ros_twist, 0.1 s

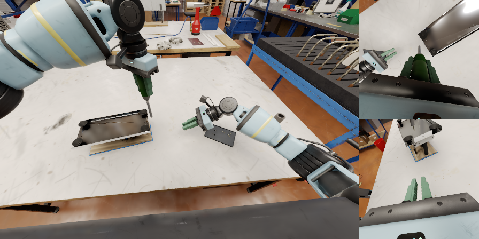R 540 -59 84, -2 85 -52, 100 -1 -5, 12. L 559 88 282, 0 0 -100, 60 80 0, 31. Base. Camera 196 -6 535, 65 -5 -76, -8 -100 0

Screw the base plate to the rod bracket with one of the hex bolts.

right_twist: {linear: {x: 0.021, y: -0.162, z: -0.027}, angular: {x: -0.99, y: 0.10, z: -0.21}}
right_gripper: {position: 0.012}
left_twist: {linear: {x: 0.047, y: 0.119, z: -0.031}, angular: {x: 0.00, y: 0.00, z: 0.00}}
left_gripper: {position: 0.001}
cmd_vel: {linear: {x: 0.000, y: 0.000}, angular: {z: 0.00}}
